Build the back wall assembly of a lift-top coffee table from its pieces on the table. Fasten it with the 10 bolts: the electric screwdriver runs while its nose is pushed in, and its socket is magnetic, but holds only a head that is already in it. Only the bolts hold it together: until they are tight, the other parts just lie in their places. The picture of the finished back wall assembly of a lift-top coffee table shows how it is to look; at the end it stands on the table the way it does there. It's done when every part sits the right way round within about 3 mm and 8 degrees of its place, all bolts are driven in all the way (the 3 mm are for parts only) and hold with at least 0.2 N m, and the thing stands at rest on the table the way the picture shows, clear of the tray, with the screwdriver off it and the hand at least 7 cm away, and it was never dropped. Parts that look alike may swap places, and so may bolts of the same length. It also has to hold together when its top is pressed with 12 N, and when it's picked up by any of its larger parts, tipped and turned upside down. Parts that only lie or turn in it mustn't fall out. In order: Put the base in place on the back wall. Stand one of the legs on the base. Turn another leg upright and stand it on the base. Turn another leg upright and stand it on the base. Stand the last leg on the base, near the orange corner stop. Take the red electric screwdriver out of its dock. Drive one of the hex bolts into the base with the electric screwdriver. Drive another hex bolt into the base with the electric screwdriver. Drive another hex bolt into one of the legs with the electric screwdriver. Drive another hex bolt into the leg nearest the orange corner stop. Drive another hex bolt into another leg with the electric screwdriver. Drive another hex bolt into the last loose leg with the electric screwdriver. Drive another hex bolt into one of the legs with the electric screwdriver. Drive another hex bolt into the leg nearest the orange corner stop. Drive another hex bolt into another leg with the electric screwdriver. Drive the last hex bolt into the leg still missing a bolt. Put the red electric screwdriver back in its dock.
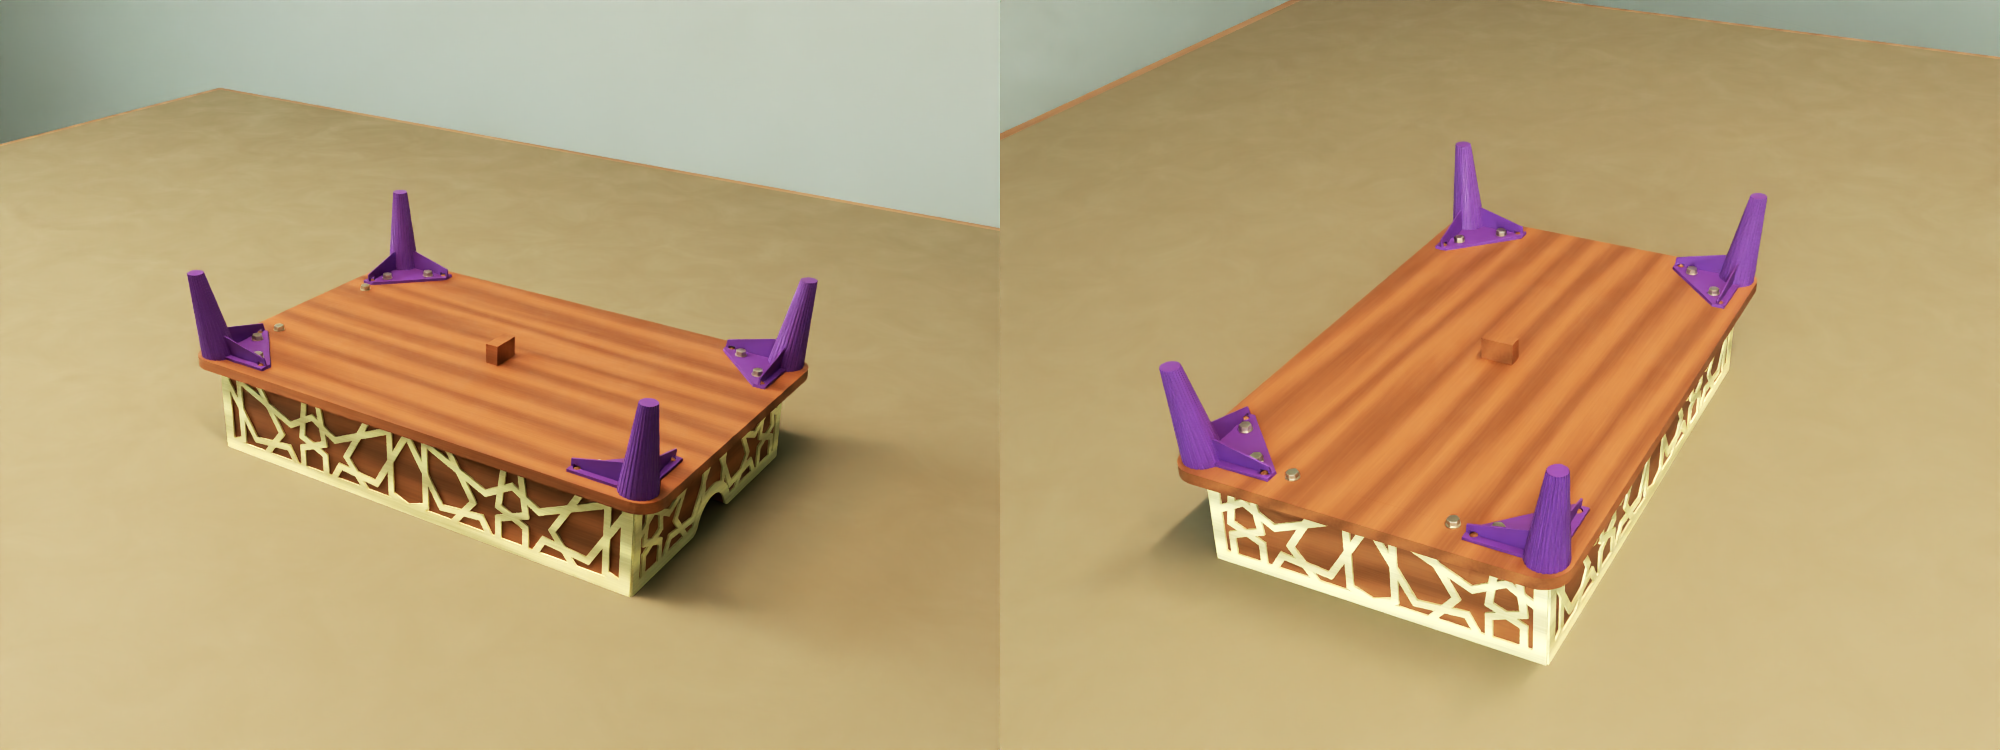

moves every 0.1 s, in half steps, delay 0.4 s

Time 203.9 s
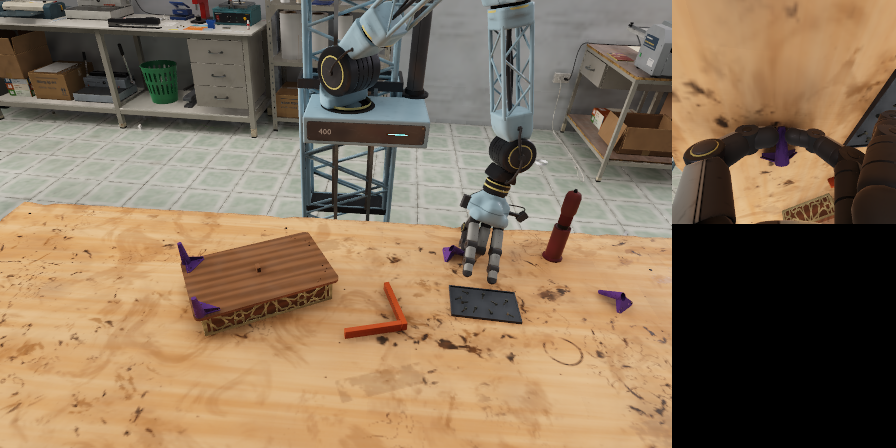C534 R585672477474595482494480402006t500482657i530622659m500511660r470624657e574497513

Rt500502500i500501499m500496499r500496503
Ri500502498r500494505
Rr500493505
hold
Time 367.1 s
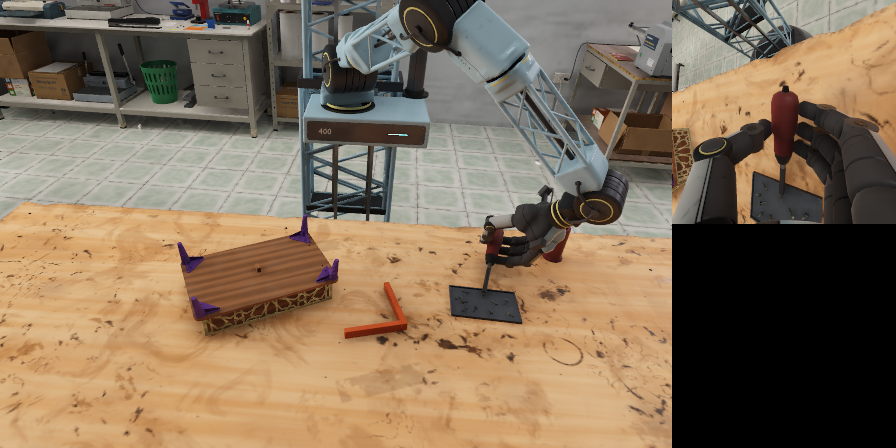C534 R599658470460577550584553486029t500473676i530525677m500526677r470524678e547529471

hold
R500498500502500499500
hold
Rm500489497
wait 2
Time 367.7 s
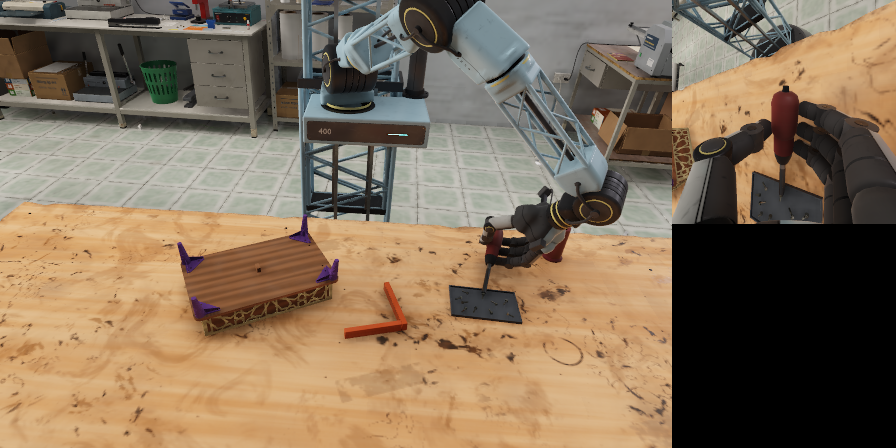C534 R599658470459577549584553486029t500473676i530525677m500526677r470524677e547529471

hold
Rt500520492
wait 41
R498496501r500492498
R499496498
R498496496
R499498494
R497500495498500501500
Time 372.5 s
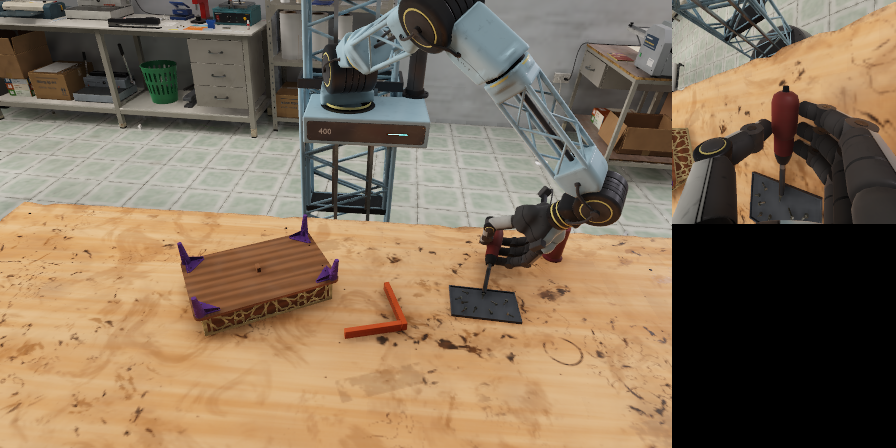C534 R599658470460577550584553487029t500473675i530526677m500526677r470524677e547529471

R497504495496500502500
R498506496496500500500
R498506496496500500500
R497504495496500502500
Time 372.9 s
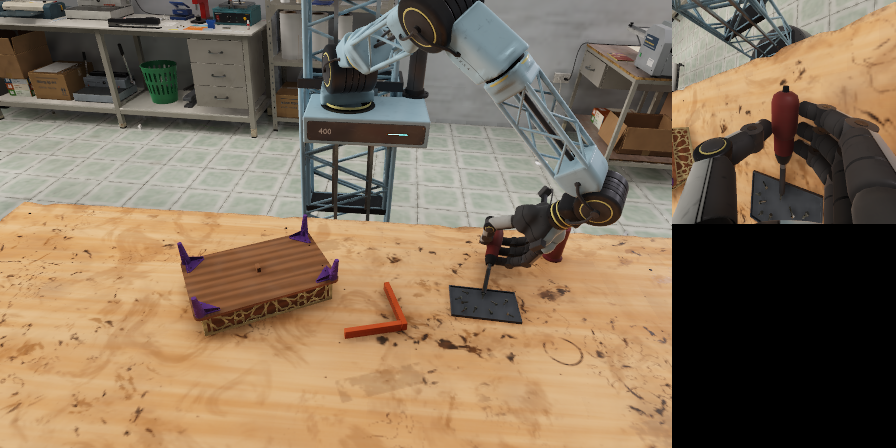C534 R599658469460577550584553487029t500473675i530526677m500526677r470524678e547529471

R494502488
R491500478
R488498472i500489497
R487498471
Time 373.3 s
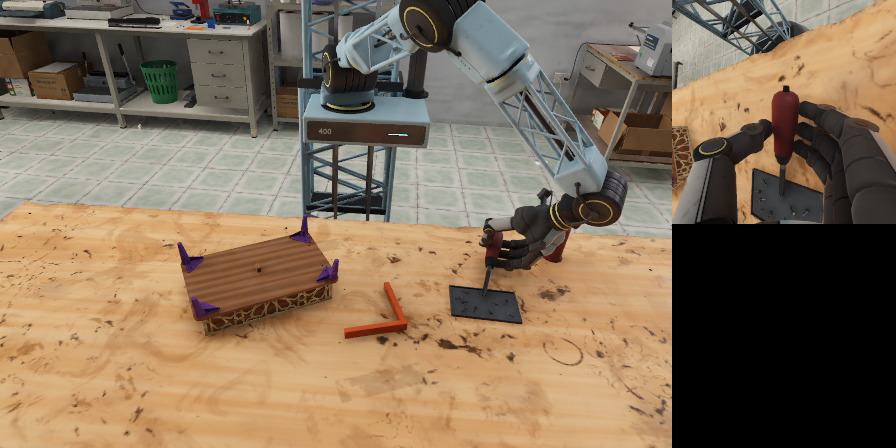C534 R599659468459578548584553485029t500473675i530526677m500526677r470524678e547529471

R487500471
R487500471
R491500473
R493498479
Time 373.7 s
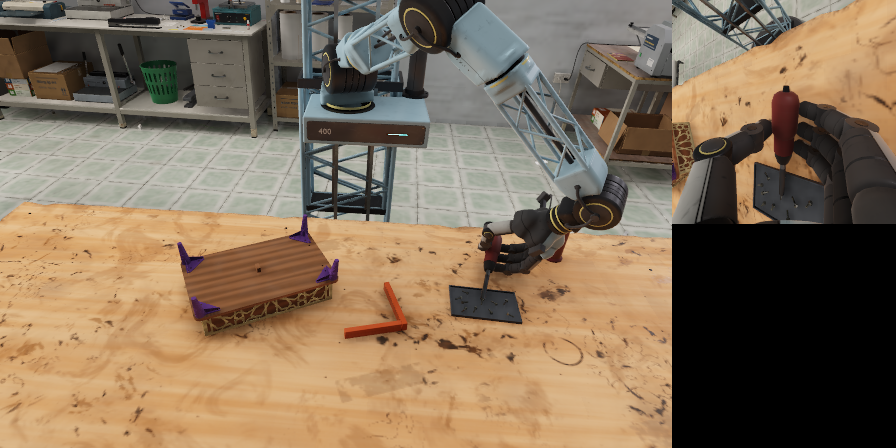C534 R597659465459578547583553485029t500473675i530526677m500526677r470524678e547530471

R494498488m500488496
R495498491
hold
hold
